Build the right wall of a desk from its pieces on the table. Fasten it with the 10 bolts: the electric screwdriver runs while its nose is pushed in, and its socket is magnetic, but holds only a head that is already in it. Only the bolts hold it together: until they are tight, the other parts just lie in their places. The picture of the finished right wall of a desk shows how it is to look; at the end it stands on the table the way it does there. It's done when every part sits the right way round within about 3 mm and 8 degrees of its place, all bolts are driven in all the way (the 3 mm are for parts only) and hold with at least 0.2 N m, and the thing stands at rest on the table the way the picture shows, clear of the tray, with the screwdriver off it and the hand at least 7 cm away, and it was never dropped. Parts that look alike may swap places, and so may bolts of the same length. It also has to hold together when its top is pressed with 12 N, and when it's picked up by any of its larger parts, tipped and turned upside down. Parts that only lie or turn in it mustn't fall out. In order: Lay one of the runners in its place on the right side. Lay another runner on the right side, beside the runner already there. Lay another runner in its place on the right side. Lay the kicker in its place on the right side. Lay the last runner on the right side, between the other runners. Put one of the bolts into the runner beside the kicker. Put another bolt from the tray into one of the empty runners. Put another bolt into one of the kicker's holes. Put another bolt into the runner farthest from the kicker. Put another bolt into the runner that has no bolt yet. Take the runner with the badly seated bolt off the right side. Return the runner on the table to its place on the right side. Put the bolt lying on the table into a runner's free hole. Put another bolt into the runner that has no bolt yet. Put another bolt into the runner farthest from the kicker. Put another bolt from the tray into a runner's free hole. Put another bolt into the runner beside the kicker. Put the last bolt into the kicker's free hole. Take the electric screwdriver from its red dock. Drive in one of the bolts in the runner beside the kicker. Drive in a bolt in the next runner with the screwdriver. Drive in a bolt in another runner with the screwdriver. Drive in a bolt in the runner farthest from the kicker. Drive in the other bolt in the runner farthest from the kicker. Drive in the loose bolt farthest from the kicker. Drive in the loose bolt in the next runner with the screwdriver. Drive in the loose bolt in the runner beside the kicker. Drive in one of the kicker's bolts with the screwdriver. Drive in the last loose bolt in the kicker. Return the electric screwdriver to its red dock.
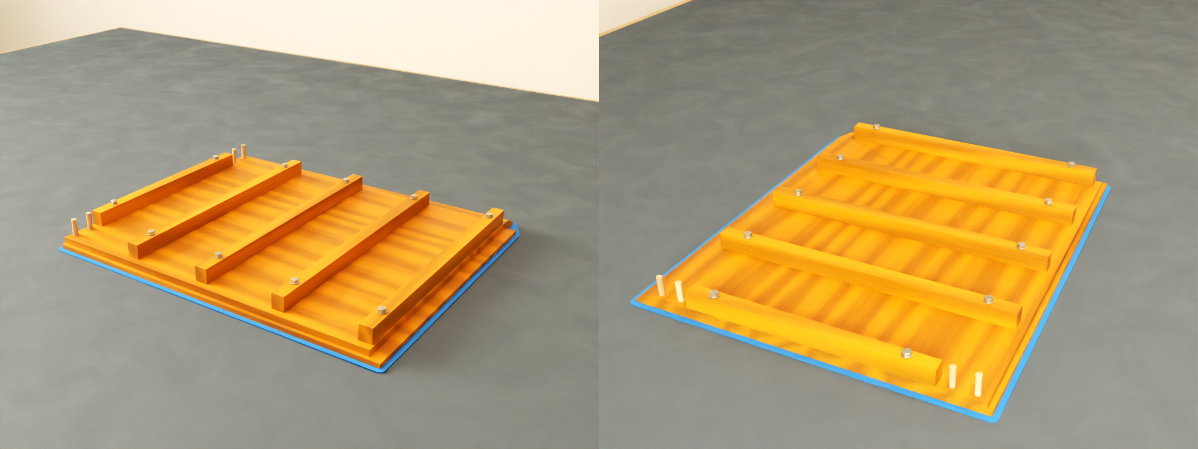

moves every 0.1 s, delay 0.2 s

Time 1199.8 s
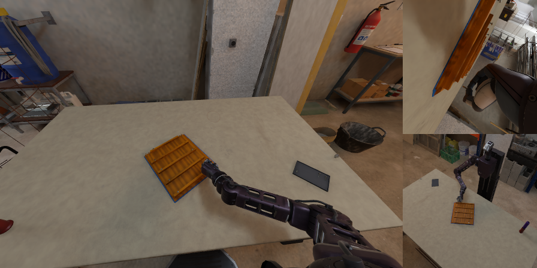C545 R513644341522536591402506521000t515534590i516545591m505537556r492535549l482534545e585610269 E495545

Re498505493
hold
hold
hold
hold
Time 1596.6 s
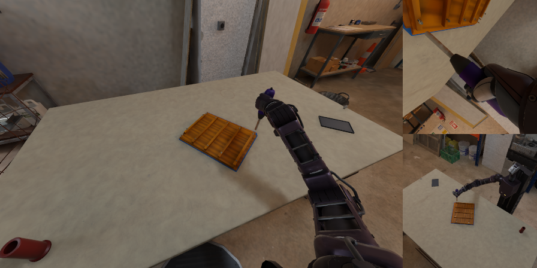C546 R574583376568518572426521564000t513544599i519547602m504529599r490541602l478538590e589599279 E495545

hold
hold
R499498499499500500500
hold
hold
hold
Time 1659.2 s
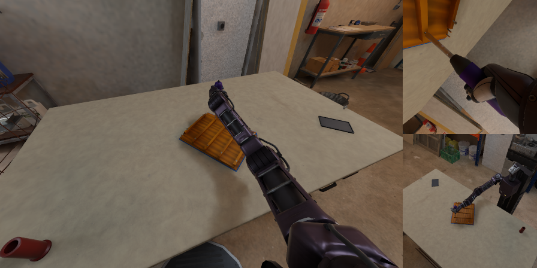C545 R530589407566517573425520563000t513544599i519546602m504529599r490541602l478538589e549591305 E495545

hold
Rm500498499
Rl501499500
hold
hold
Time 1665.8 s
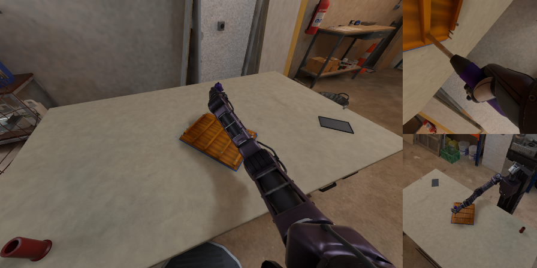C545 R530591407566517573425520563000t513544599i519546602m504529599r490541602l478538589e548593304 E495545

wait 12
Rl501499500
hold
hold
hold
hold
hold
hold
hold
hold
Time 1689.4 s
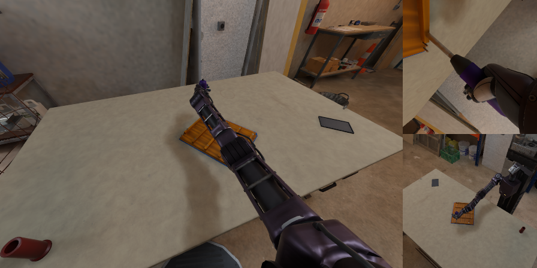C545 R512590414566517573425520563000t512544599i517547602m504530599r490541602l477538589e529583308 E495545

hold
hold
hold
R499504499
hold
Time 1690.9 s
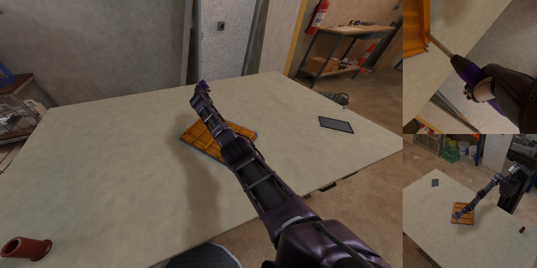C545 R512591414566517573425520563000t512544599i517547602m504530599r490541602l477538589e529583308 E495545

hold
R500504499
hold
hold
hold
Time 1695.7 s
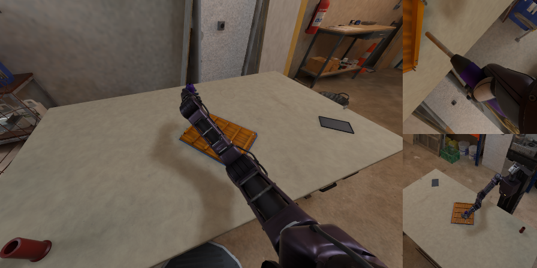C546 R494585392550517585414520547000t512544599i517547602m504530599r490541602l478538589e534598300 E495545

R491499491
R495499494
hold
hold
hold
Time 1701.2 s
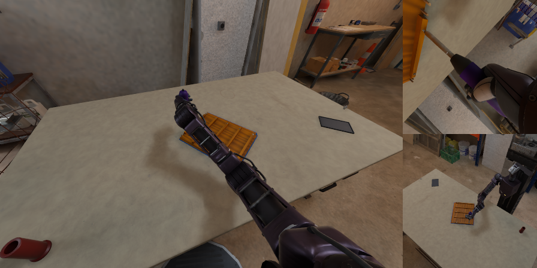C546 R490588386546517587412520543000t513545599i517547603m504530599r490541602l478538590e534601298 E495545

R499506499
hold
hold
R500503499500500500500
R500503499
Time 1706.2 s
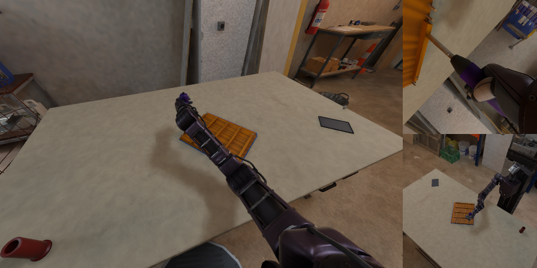C545 R490591386545517588411519542000t512545599i518547602m504530599r490541602l477538589e535603297 E495545

hold
R499504499
Rl501499500
hold
hold
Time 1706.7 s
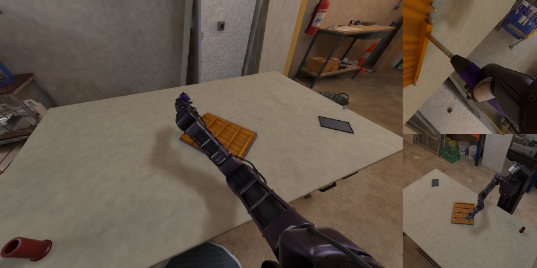C545 R489591386545517587411519542000t512545599i518547602m504530599r490541602l478538589e535603297 E495545

R499504500
hold
R500505499
hold
hold
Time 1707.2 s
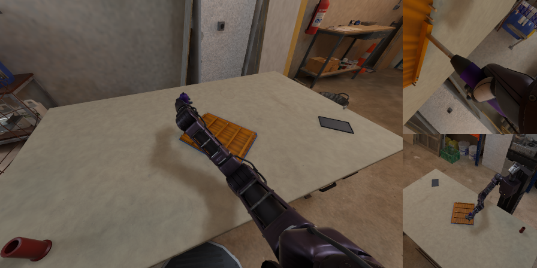C545 R489591386545517588411519542000t512544599i518547602m504530599r490541602l477538590e535603297 E495545

hold
hold
hold
hold
hold
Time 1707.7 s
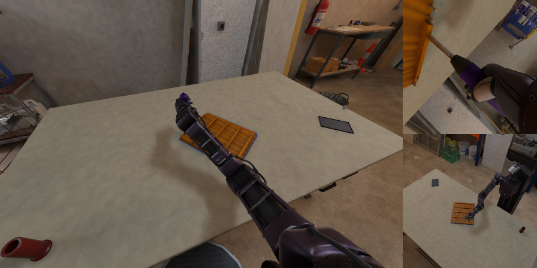C545 R489591386545517587411519542000t512544599i518547602m504530599r490541602l477538590e535603297 E495545

Rl502499499
hold
hold
hold
Rl501499500
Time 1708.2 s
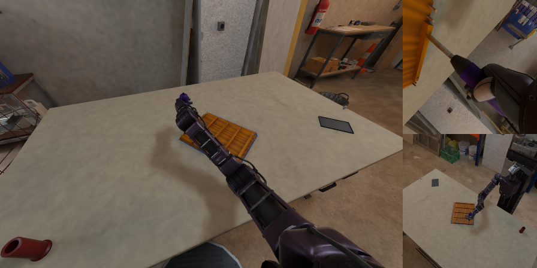C545 R489591386545517587411519542000t512544599i518547602m504530599r490541602l477538589e535603297 E495545

hold
hold
hold
Re504500501
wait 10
Rl502499499
hold
hold
Rl502499500
hold
hold
hold
Rl501498499
hold
Rl501499499
hold
hold
hold
hold
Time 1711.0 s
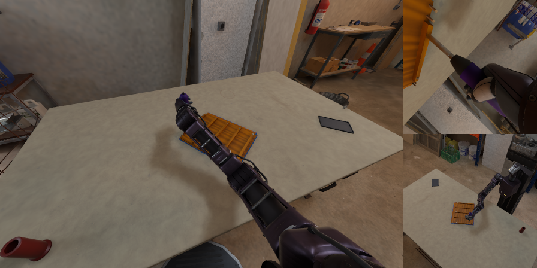C545 R489591386545517587411519542000t513544599i518547602m504529599r490541602l478538589e535602298 E495545

hold
hold
hold
hold
hold
Rm500498498
hold
hold
Ri499482490
hold
hold
hold
Ri499483491m500498499
hold
hold
hold
hold
Rt507518490
hold
hold
Ri499482491
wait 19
R499501499
R499498499
R499491499500499499500
R498483498500497500500
R497473497500495500500
R496468496500493500500e509482512
R496467497500491500500e516477515
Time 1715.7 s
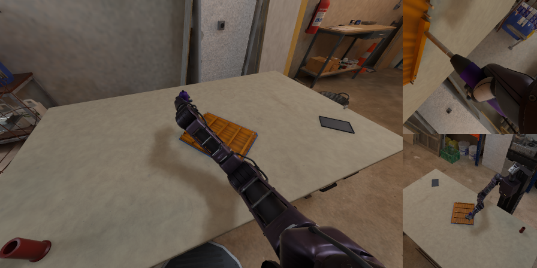C546 R489584385542517589410520538000t513544599i518547603m504529599r490541602l478538589e536599300 E495545

R496468498500489500500
R496472497499489500500e516478512
R496476495499491500500e516478511
R498482496499494500500
R499488498500496500500
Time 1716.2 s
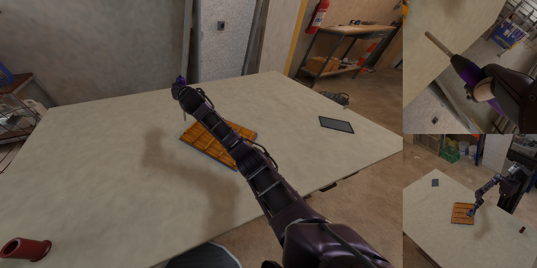C546 R486570384527517595405520523000t513544599i518547603m504529599r490541602l478538589e544588306 E495545

R499494499
hold
Rl500499500
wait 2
B499500502
B497500509
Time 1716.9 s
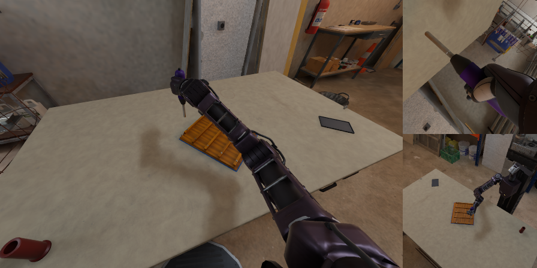C546 R486566384522516596404520519000t513544599i518547603m504529599r490541602l478538589e546586307 E495545

B493501519
Rm500499499 B488502531
R498498497499500500500t505518490 B484502542
B481501552
B478501561
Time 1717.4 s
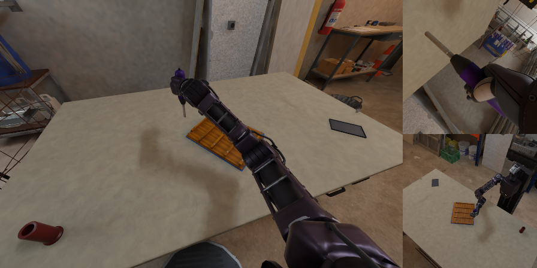C546 R486566384522517596404520518000t513544599i518547603m504530598r490541602l478539589e548586307 E495545

B475502567
B473502573
B472502576
B471502578
B471502579
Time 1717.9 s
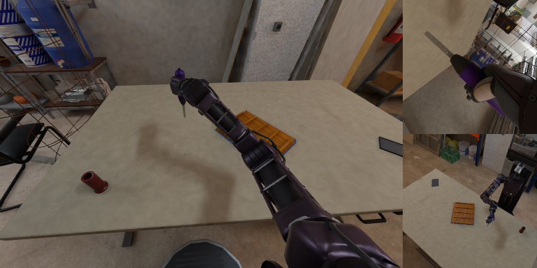C546 R486566384522517596404520518000t513544599i518547603m504530598r490541602l478539589e546586307 E495545

B472502576
B473502573
Rl501498499 B475501567
B478501560
Rm500499500 B481502551
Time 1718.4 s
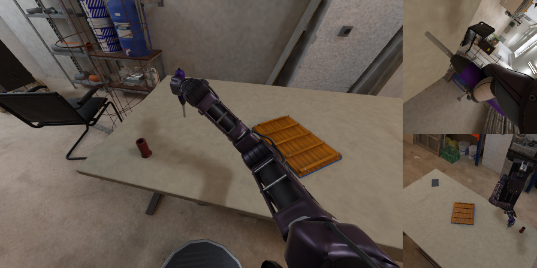C546 R486566384522517596404521519000t513544599i518547603m504530598r490541602l478538589e546586308 E495545

B484502542
B489501531
Rm500498499 B493501519
B497500508
hold
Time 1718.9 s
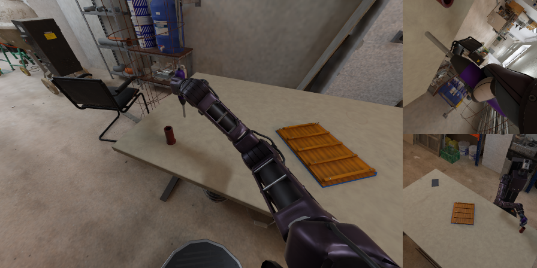C545 R486566384522517596404520519000t513544599i518547603m504530599r490541602l478538589e546586308 E495545

hold
hold
hold
hold
hold
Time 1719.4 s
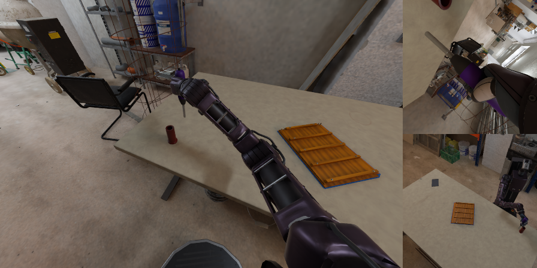C546 R486566384522517596404520518000t513544599i518547603m504530599r490541602l478538589e546586307 E495545

Rl500499500
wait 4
R497498497500499500500
R493498495500497500500
R487498491499495500500
R481498487499493500500
R475499484499490500500
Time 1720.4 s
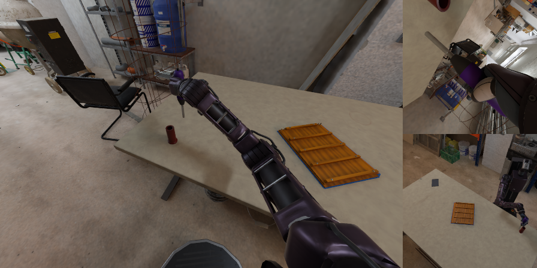C546 R483566382518517597403520515000t513544599i518547603m504530599r490541602l478539590e545586307 E495545

R472501483499488501500l501498499
R474502485500488501500
R478503488500490500500
R484502491499492500500
R489501494499495500500m500498498
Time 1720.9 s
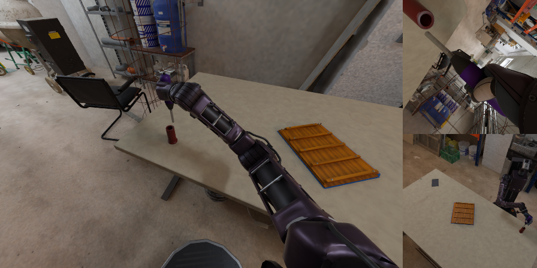C546 R469567375499517599402520496000t513544599i518547603m504530599r490541602l478538589e543586307 E495545

R494499496
R498499497500499500500
hold
R500499499
hold
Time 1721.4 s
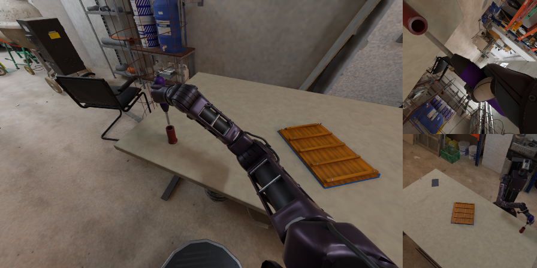C546 R467568374494517598402520491000t513544599i518547603m504529598r490541602l478538589e542586307 E495545

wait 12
Rm500499499
hold
Rm500499500
hold
hold
hold
hold
hold
hold
hold
hold
hold
Rm500498498
hold
hold
Rm500499499
hold
Rm500499500
hold
hold
Rm500498499
hold
hold
hold
Rl500499500
hold
hold
hold
hold
hold
hold
Rl501498499
hold
hold
hold
hold
hold
hold
hold
R499501498
R499506498499500499500
R499511499
R499517499
R499522499
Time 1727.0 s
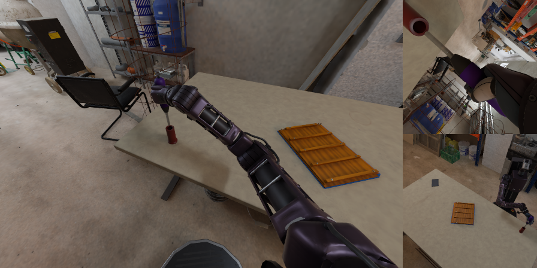C546 R466570374494518598403520491000t513544599i518547603m504530599r490541602l478538589e542587307 E495545

R500525499
R500528498
R500526498
R499522498
R499517498
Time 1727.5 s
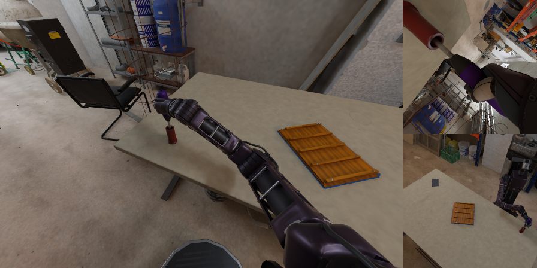C546 R466583374494518598403520491000t513544599i518547603m504530599r490541602l478538589e544595303 E495545

R500511499
R500504499
hold
hold
R500499499
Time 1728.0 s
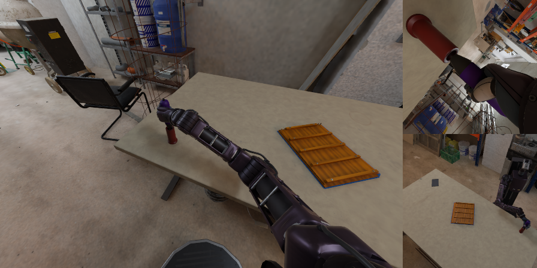C546 R467590374495518598403521491000t513544599i518547603m504530599r490541602l478538589e544598301 E495545

hold
hold
R499501499
R499504498
R499505498
R500505498
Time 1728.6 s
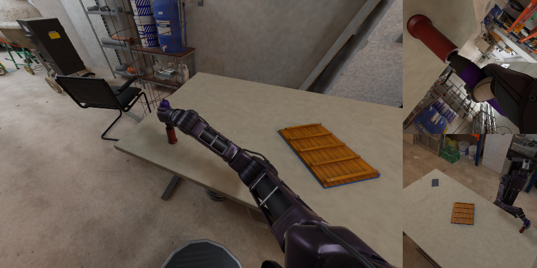C546 R467591374494518598403521491000t513544599i518547603m504530599r490541602l478538589e544599300 E495545

R500504499
R500504499
R500497499
hold
R500496498
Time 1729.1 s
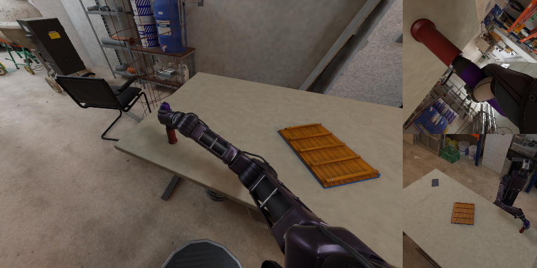C546 R467594374495518598402520491000t513544599i518547603m504530599r490541602l478538589e544599300 E495545

hold
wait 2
R500499499t505515492i499484492
Rt502506497i499493497m500499499l500499500
Rt500499500i501500500m500501500r500501500l500501500
Rt500497500i502502500m500503500r500503500l500502500
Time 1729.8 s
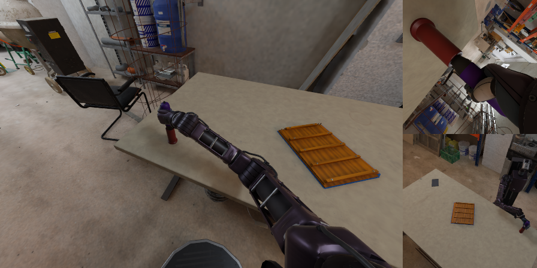C546 R467593374495518598403520491000t512544599i516548603m504530599r490541602l478538589e545599300 E495545

R499499499t500496501i501503500m500506501r500505500l500503500
Rt499488504i500508501m500521505r500513501l498517501
Rt498482505i500511501m499521505r500511500l499517501
Rt498479505i499512502m500514505l500513501
Rt499484503i499509501m499511503r500505499l501507501
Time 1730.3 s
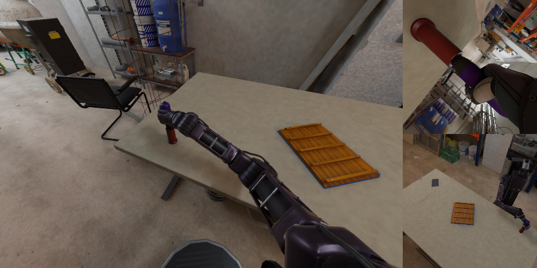C546 R467593374495518598403520491000t514537601i518555604m504540601r490550603l476548590e544599300 E495545

Rt500486501i499510501m500515502r500510500l501510501
Rt500492500i500504500r500511500
R499500498i500499500l500508500
Ri500496500
hold
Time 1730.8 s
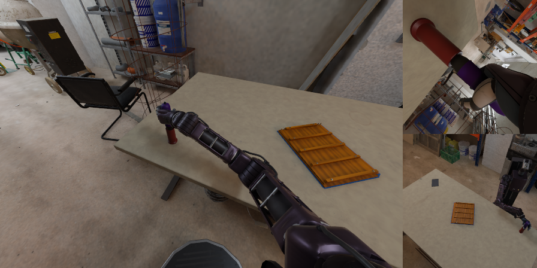C546 R467593374494518598403521491039t512515604i517569605m504563605r490563602l477564592e544599300 E495545

Rt500497500i500501500m500503500r500503500l500503500
R499499497t500490500i500510500m500511500r500510500l501508500
R499499494t500497500i500503500m500503500r500503500l500506500
R500500489t500487500i500512500m500512500r500512500l500508499
R501500484t500493500i500505500m500503500r500503500l500503499
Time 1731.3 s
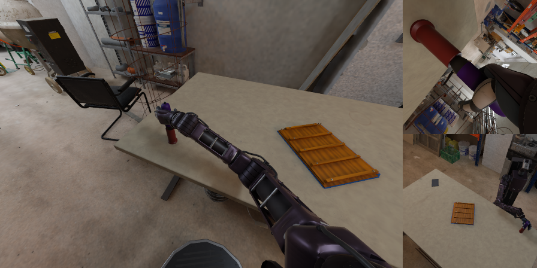C546 R466593372494518598403520491051t512508604i517572606m504571605r490572602l477574592e544600300 E495545

R501499478t500486500i500513500m500515500r500512500l500509497
R502498473t500493500i500506500m500505500r500504500l500504498
R502498466t500490499i500510499m500512500r500509500l500509496
R501496462i500506498r500507500l500507496
R500496464r500507500l500505497
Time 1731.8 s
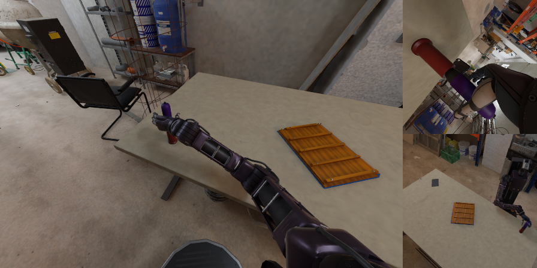C545 R467592360494518598403520491077t512494605i518584606m504583605r490582603l477582589e547605296 E495545

R500496470r500505499l500502499
R500497477
R500498485r500501500
R500498492
hold
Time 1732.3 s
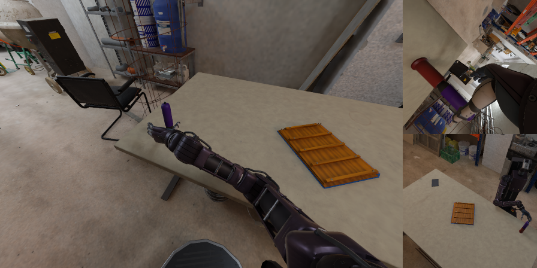C545 R468591346494518598403520491081t512490603i518589604m504589605r489590602l477588586e548609292 E495545

R499500499
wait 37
E499500
E484499
E456496
E421492
E390489
